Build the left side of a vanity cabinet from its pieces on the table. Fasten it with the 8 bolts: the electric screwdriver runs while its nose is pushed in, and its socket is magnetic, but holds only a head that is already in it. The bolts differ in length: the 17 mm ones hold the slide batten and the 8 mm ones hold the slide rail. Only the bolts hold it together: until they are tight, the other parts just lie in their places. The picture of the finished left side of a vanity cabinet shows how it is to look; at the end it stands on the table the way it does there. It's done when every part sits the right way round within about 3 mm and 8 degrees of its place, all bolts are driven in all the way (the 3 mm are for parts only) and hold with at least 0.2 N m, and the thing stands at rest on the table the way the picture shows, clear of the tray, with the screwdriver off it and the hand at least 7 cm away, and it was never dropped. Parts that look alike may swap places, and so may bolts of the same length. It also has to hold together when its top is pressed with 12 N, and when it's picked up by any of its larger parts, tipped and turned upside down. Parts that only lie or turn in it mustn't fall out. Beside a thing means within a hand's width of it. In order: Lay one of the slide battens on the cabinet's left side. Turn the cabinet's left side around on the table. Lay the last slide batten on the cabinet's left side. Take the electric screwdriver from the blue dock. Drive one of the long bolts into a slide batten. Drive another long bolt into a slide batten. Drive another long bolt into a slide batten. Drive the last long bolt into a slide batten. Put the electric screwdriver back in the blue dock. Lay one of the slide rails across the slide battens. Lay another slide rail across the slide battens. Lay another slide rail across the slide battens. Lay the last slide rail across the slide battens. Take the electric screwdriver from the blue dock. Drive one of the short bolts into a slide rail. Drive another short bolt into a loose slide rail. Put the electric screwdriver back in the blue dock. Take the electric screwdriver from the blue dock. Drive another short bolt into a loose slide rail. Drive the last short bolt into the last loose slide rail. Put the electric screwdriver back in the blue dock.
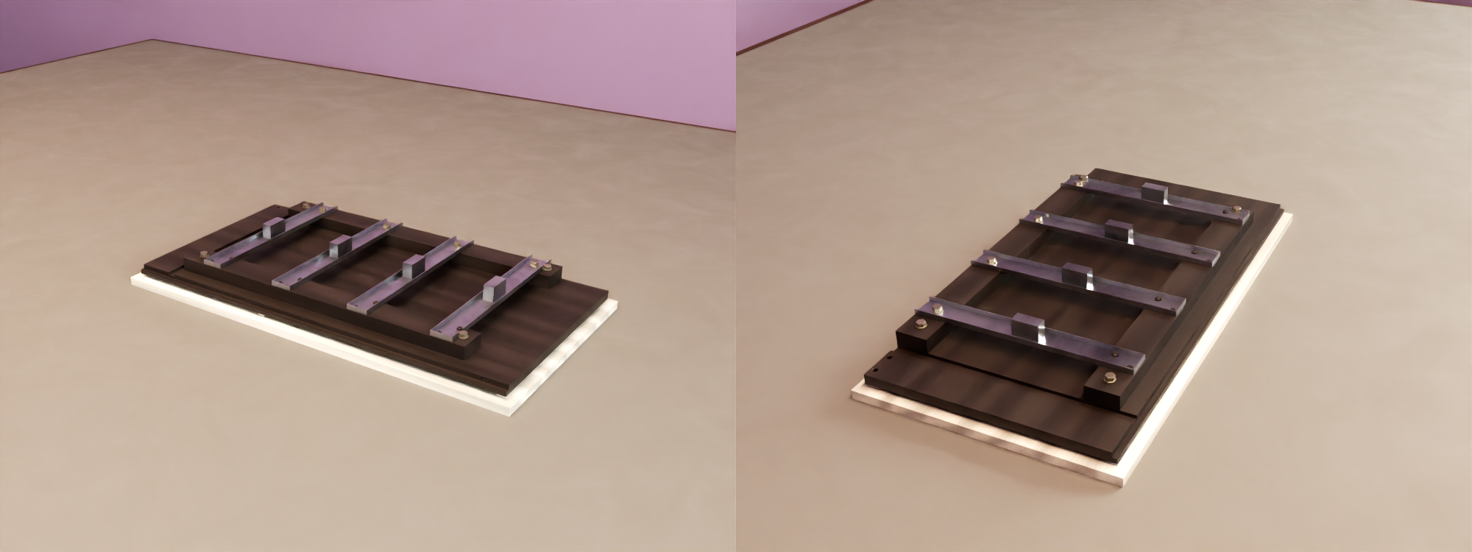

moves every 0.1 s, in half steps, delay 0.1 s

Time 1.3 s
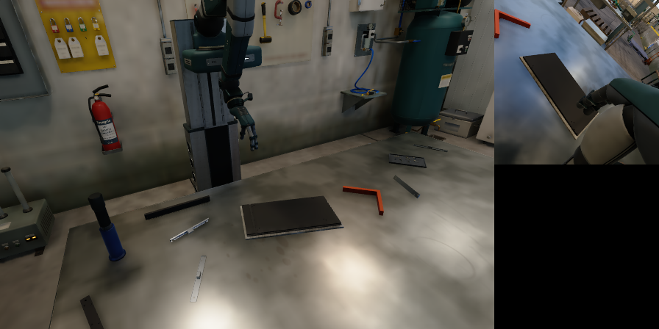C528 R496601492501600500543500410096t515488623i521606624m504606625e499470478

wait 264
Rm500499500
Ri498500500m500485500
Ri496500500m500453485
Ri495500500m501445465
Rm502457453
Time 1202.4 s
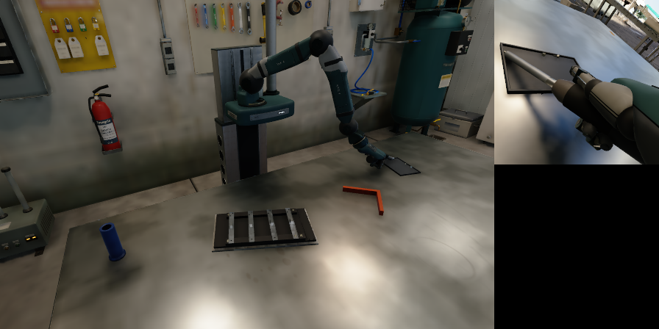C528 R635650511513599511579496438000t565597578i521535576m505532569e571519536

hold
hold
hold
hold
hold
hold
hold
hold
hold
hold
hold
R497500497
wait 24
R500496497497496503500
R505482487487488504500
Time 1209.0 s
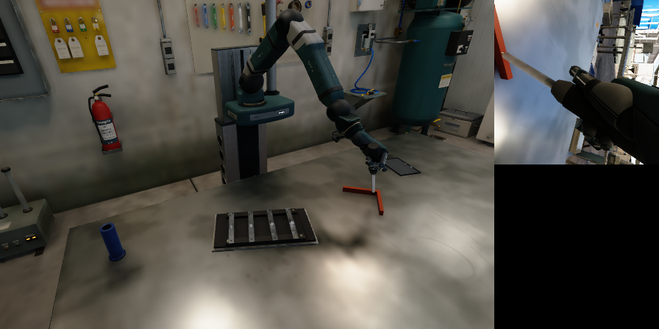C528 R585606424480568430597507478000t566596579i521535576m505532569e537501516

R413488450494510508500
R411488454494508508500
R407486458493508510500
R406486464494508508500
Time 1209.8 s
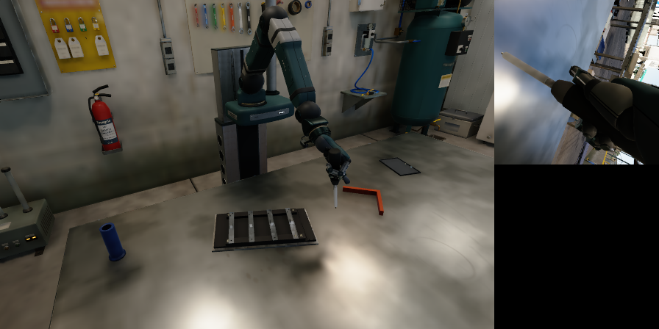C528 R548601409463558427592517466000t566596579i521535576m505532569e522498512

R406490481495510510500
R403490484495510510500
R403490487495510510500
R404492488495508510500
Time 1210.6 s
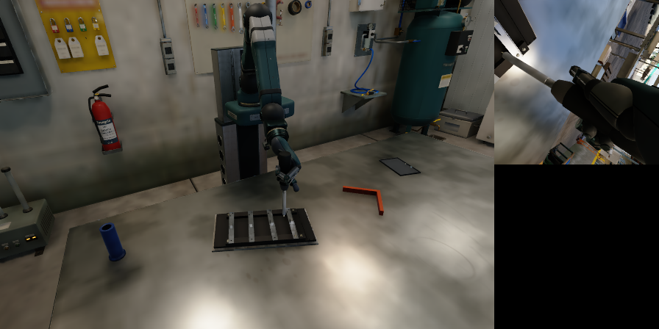C528 R511599405447547429585526454000t566596579i521535576m505532569e508496511

R473528498
R492520500
hold
hold
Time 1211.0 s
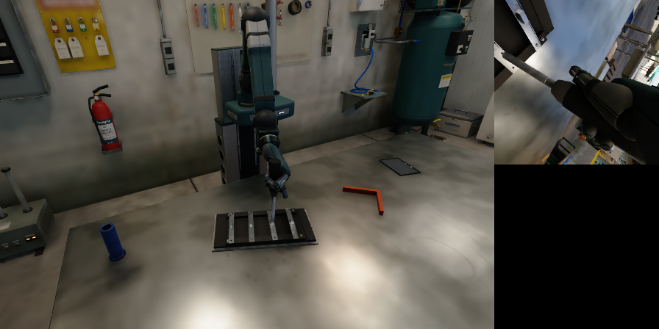C528 R507603405445546430584528453000t566596579i521535576m505532569e507498508

hold
hold
hold
hold
hold
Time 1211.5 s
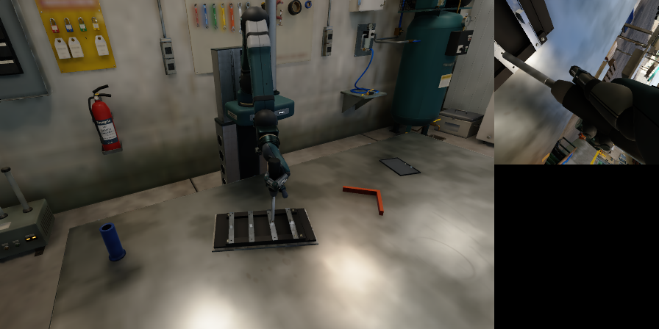C528 R507602405445546430584528453000t566596579i521535576m505532569e507498508

hold
hold
hold
hold
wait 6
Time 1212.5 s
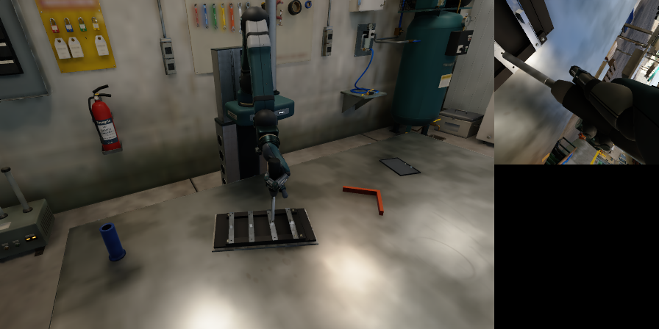C528 R507602405445546430584528453000t566596579i521535576m505532569e507498508

hold
hold
hold
hold
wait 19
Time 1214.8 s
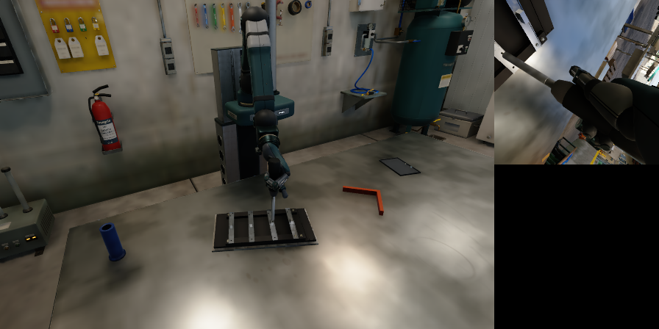C528 R507602405445546430584528453000t566596579i521535576m505532569e507498508

hold
hold
hold
hold
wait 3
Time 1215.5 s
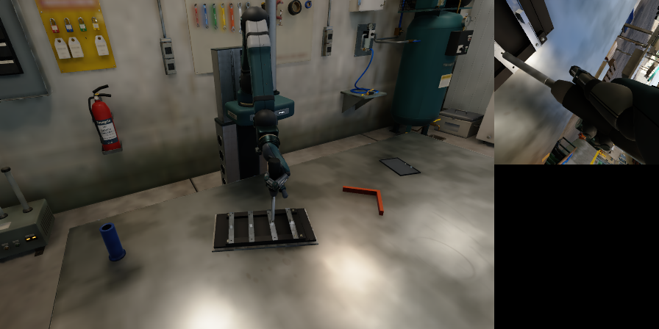C528 R507602405445546430584528453000t566596579i521535576m505532569e507498508

hold
hold
hold
hold
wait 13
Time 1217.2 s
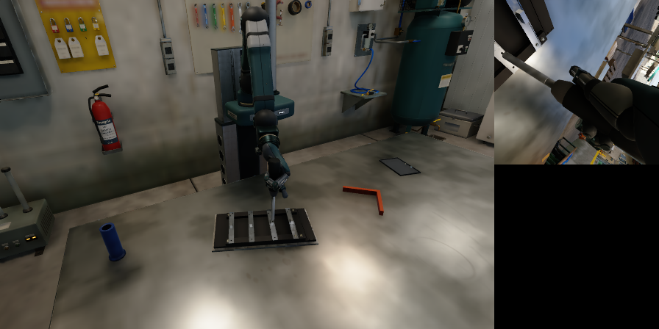C528 R507602405445546430584528453000t566596579i521535576m505532569e507498508

hold
hold
R500502489
R500506465500502497500
R499512449
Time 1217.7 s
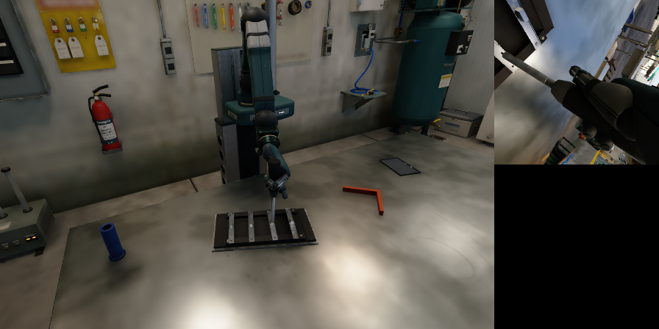C528 R507603402445546430584527452000t566596579i521535576m505532569e507500507

R499514449500502497500
R500514465500502497500
R502512485
R501510499
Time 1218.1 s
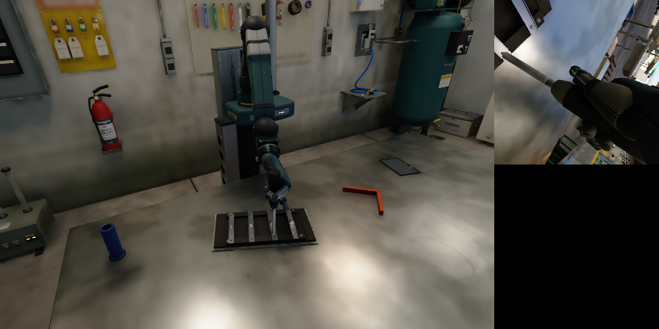C528 R506607394445546431583526451000t566596579i521535576m505532569e507506502

R503506503
R503504503
R501504501
R501504501
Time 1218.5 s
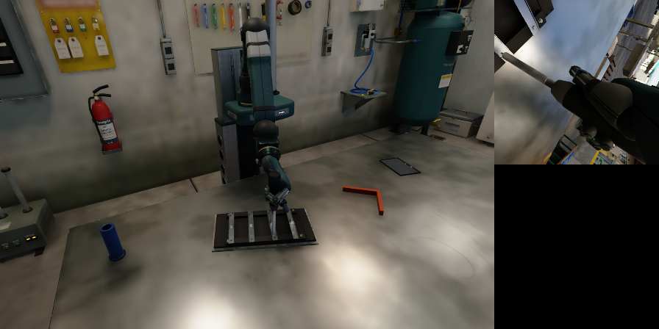C528 R506607394445546431583526451000t566596579i521535576m505532569e507506501

hold
hold
hold
hold
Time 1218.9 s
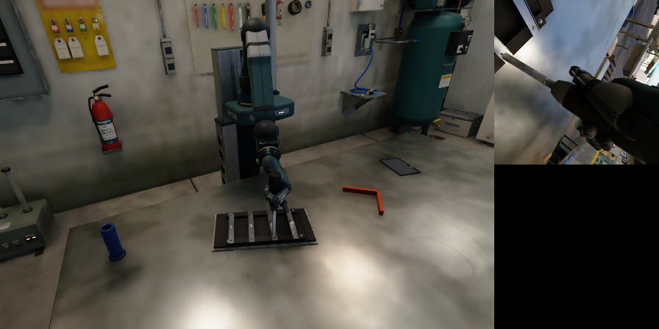C528 R507607394445546431583526451000t566596579i521535576m505532569e507506501

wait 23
R500502500
R501498501
R501496499
R503498494
R503500492
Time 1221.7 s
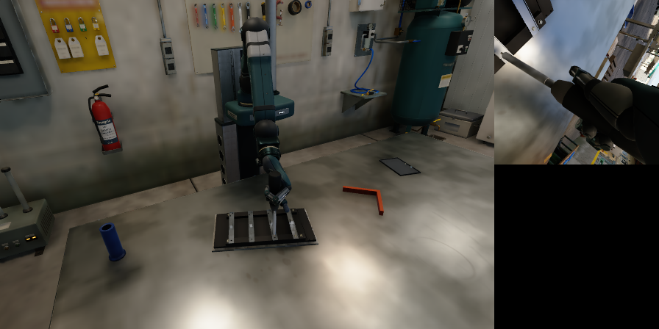C528 R507607394445547431583526451000t566596579i521535576m505532569e507507501

R503500494
R503500497
hold
R500502500
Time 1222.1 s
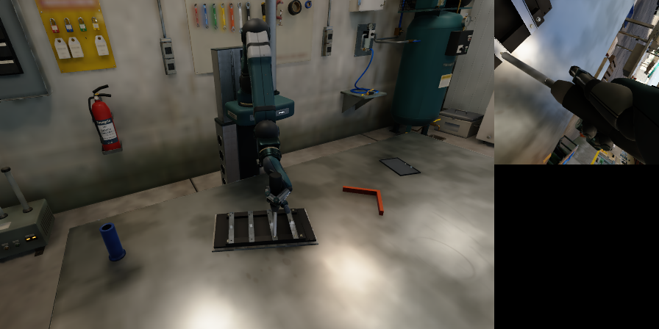C528 R507607393445547431583526451000t566596579i521535576m505532569e507507501

R500504500
hold
hold
R499504501
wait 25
R500500500
R500496500
hold
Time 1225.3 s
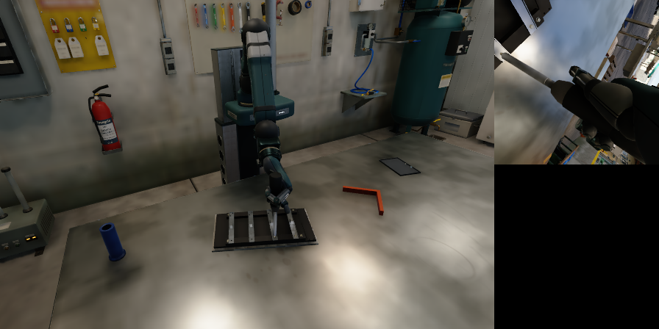C528 R507607393445547431583526451000t566596579i521535576m505532569e507507501

hold
R499498499
R500500500
hold
R501500501
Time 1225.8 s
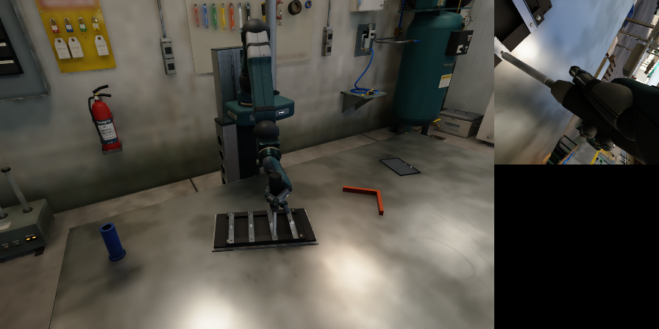C528 R507607393445546431583526451000t566596579i521535576m505532569e507507501

R501502501
R501504499
hold
hold
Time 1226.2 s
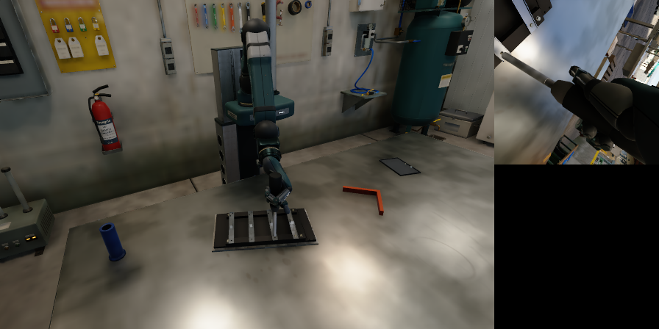C528 R507607393445547431583526451000t566596579i521535576m505532569e507507501

hold
hold
hold
hold
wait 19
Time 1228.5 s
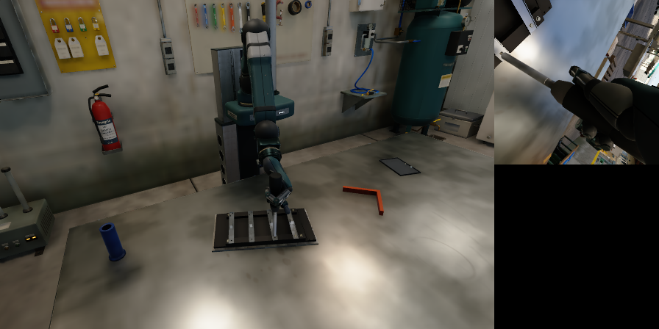C528 R507607393445547431583526451000t566596579i521535576m505532569e507507501

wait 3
R500500503
R500498503
hold
hold
R501498499
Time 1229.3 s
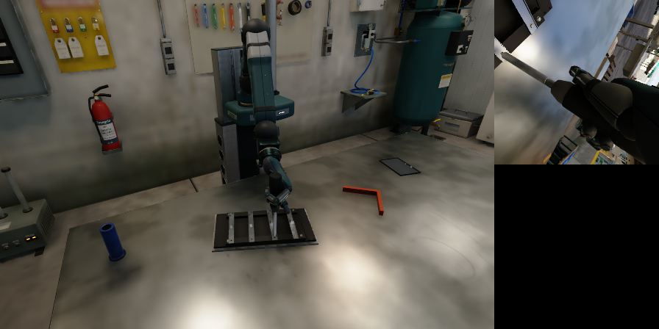C528 R507607393445546431583526451000t566596579i521535576m505532569e507507501

R501500499
hold
R501500501
R504502502
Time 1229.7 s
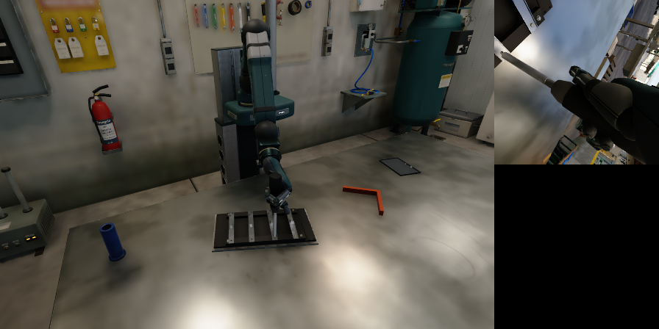C528 R507607393445546431583526451000t566596579i521535576m505532569e507507501

hold
hold
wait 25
R500500500
R499500501
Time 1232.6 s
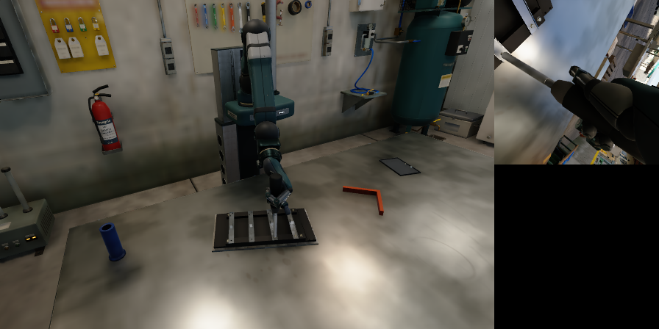C528 R507608393445546431583526451000t566596579i521535576m505532569e507508500

hold
R500500503
hold
R500500500
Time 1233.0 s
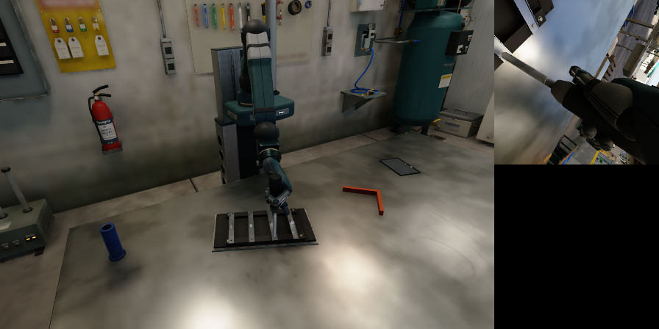C528 R507608393445546431583526451000t566596579i521535576m505532569e507508500

R499502499
hold
hold
R500502500
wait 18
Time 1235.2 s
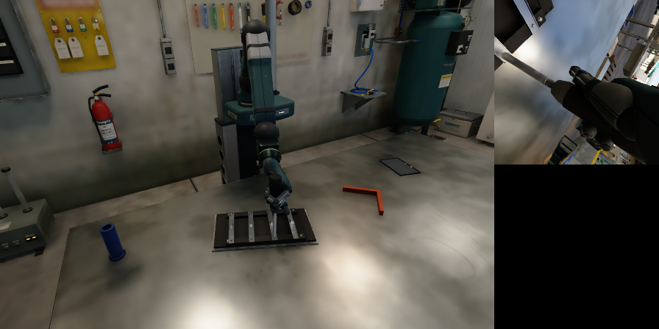C528 R507608393445547431583526451000t566596579i521535576m505532569e507508500

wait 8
R500504500
hold
hold
hold
hold
hold
hold
hold
R499504501
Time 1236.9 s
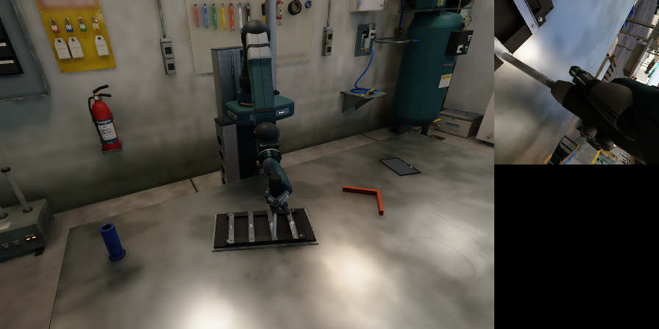C528 R507608393445547431583526451000t566596579i521535576m505532569e507508500

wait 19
Ri501501497m501502498
Ri501501496m501502497
R500504500i501501494m500502495
R500504497m500502495
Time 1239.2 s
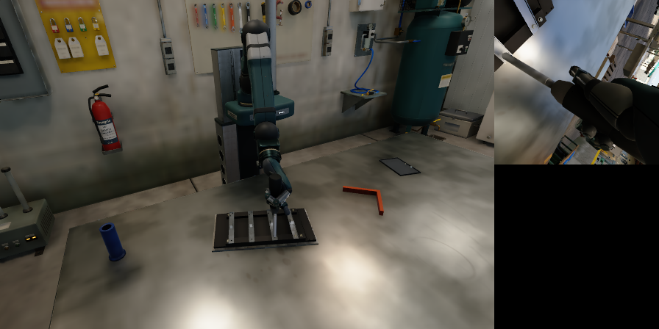C528 R507608393445547431583526451000t566596579i521535576m505532569e507508500

R500506497i500500491m500504489
R500508497
hold
R500508500i500500492m500504490
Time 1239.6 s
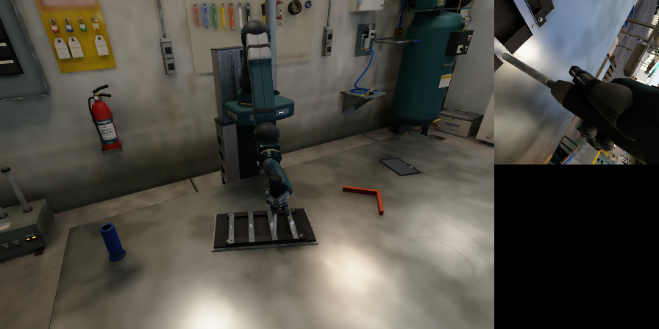C528 R507609392445547431583526451000t566596579i521534575m505531568e507509500

hold
R497508500
R497508500i501500492
R497508500
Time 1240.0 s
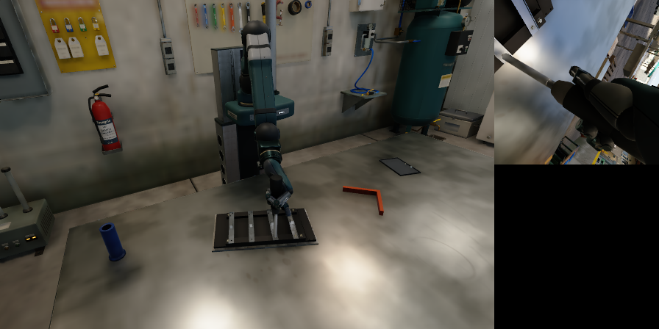C528 R508609392445547431583526451000t565596579i521534574m505531567e507509500

R497508500
hold
hold
Ri500500491
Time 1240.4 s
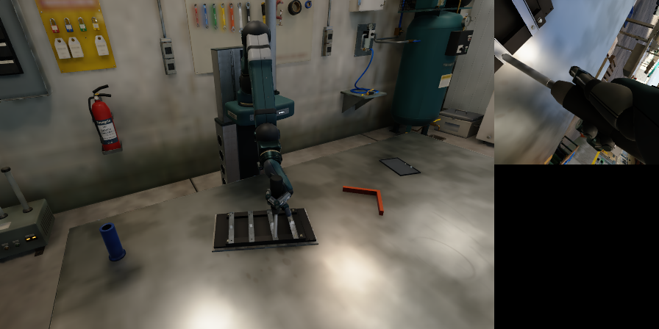C528 R508609392445547431583526451000t565596579i521533574m505531567e508509500

R496508501
Rm501504490
hold
R496510501
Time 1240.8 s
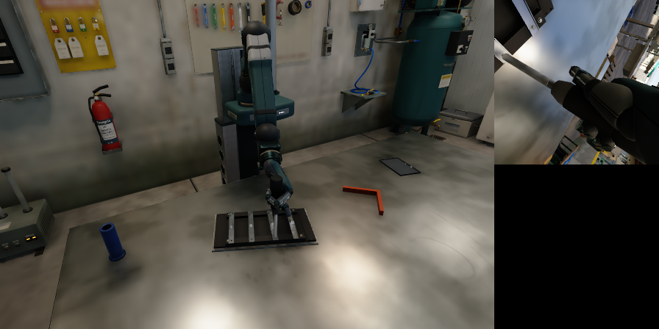C528 R508609392445547431583525451000t566596579i521533574m505530567e508509500

Rm500505490
hold
hold
R496510501
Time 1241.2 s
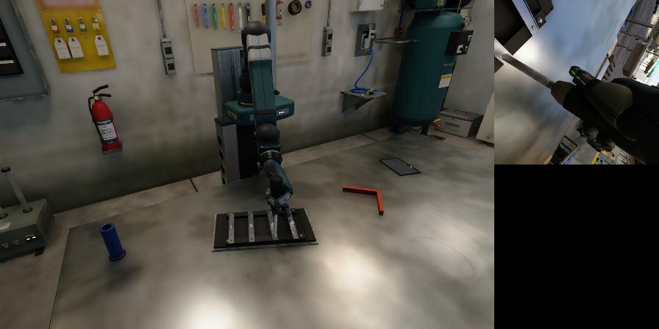C528 R508610392445547431583525451000t566596579i521533574m505530567e508509500

hold
R496510501
hold
hold
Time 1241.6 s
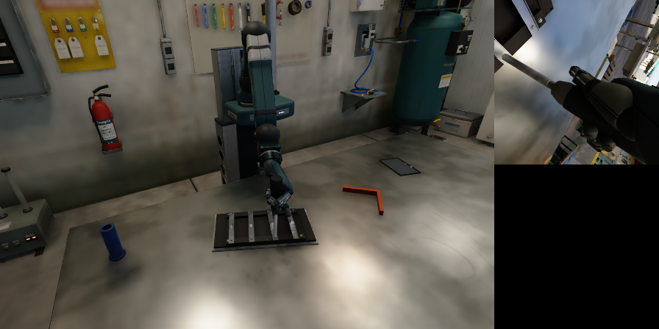C528 R508610392445547431583525451000t566596579i521533574m505530567e508509499

R496510501
R496512501
hold
hold
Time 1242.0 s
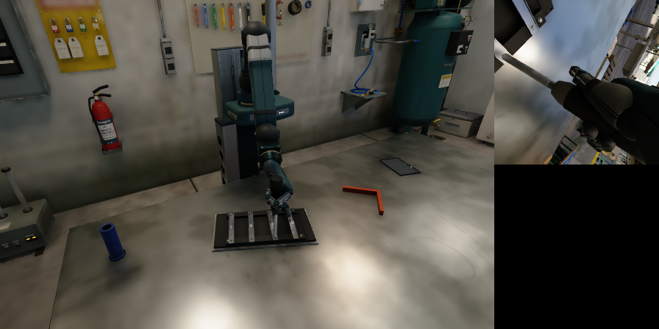C528 R508610392445547431583525451000t566596579i521533574m505530566e508509499

R496512501m501505490
hold
hold
hold
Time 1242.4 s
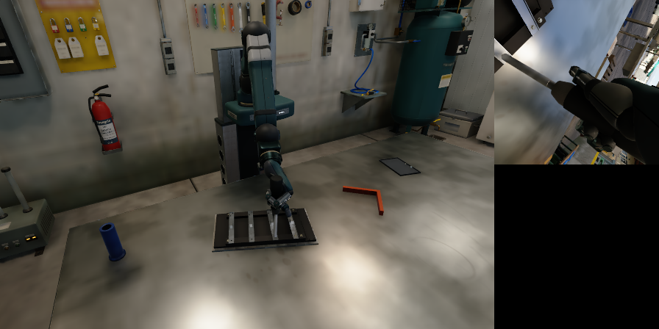C528 R508610392445547431583525451000t566596579i521533574m505530566e508509499

R496514501
hold
hold
hold
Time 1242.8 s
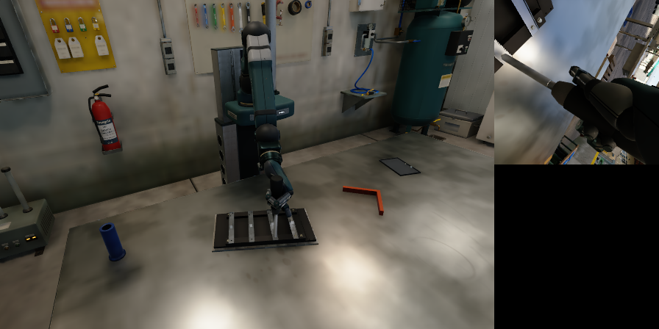C528 R508610392445547431584525451000t566596579i521533574m505530566e508509499

hold
hold
hold
hold
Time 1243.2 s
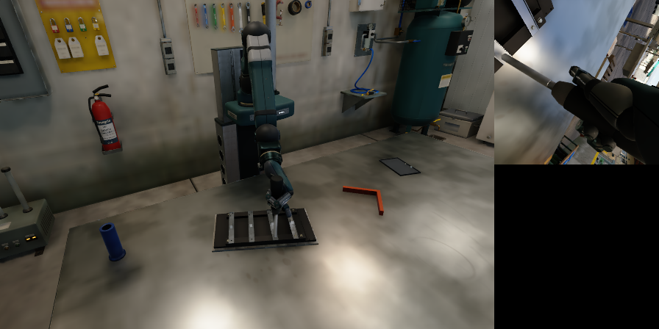C528 R508610392445547431584525451000t566596579i521533574m505530566e508509499

hold
hold
R494514503
hold
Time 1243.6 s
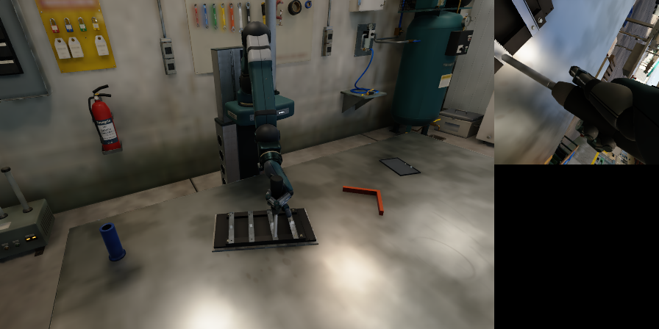C528 R508610392445547431584525451000t566596579i521533573m505530566e508509499

hold
R496514501
hold
hold
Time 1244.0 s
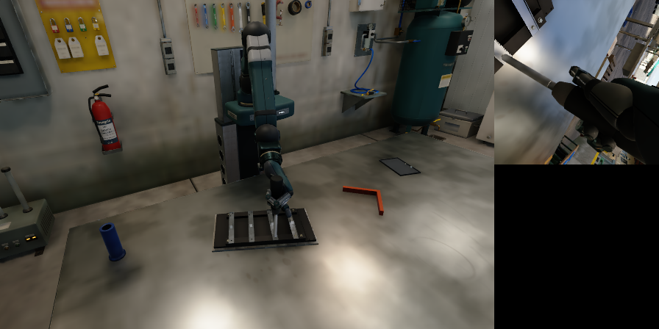C528 R508610392445547431583525451000t565596579i521533573m505529566e508509499

hold
hold
hold
hold
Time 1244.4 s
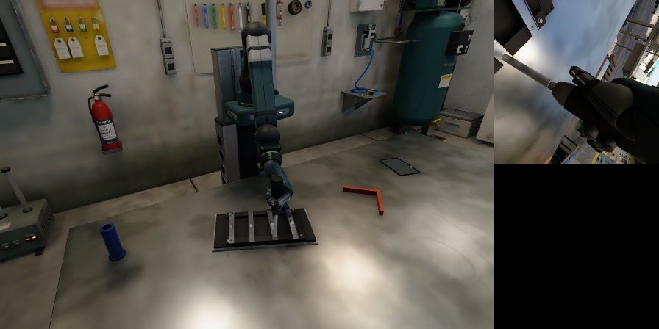C528 R508610392445547431584525451000t565596579i521533573m505529566e508510499

hold
hold
hold
hold
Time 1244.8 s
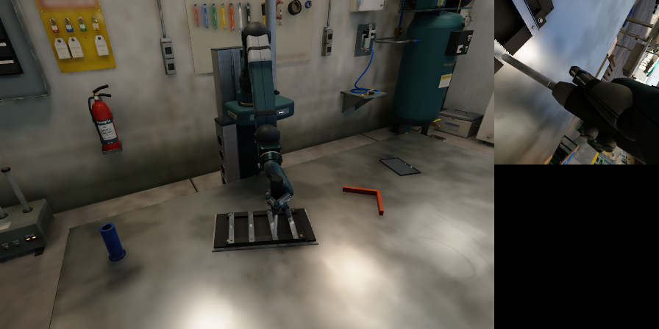C528 R508610392445547431583525451000t565596579i521533573m505529566e508510499

R496506504
R496496504
R496492504
R496494504
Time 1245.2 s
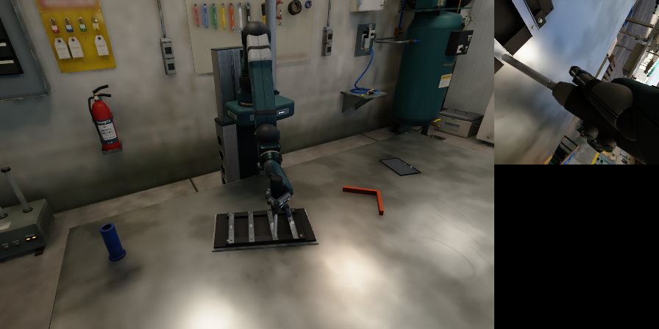C528 R508609392445547431583525451000t565596579i521533574m505529566e507508500

R496496504
hold
R497496503
hold
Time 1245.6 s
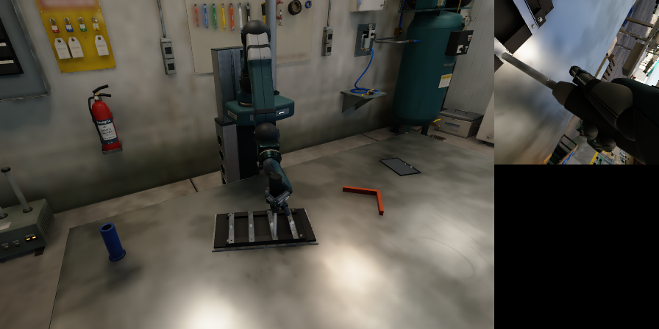C528 R507609393445546430583525451000t565596579i521533574m505529566e507508500

hold
hold
hold
hold
hold
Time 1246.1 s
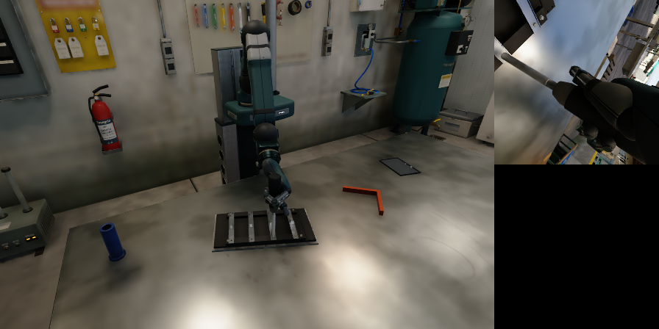C528 R506609393445546430583525451000t566596579i521533574m505529566e507508500

hold
hold
hold
hold
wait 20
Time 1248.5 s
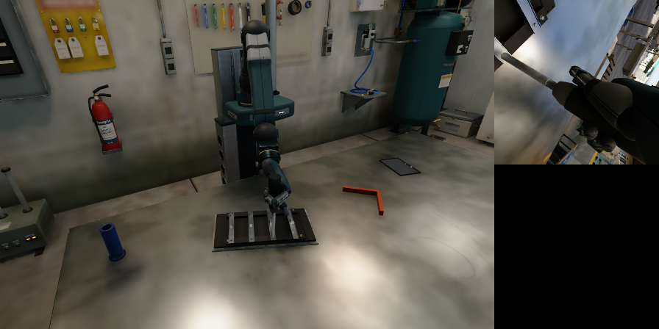C528 R506609393445546430583525451000t566596579i521533574m505529566e507508500

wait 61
R504496502
hold
R503494500
R503494500
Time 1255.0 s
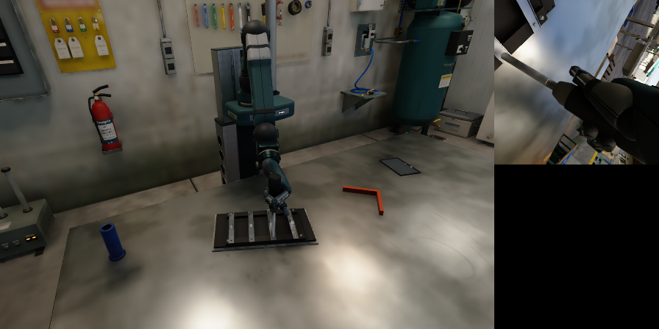C528 R506608393445546430583526451000t566596579i521533574m505529566e507508500

R503494500
R504496499
R503492497
R501488499
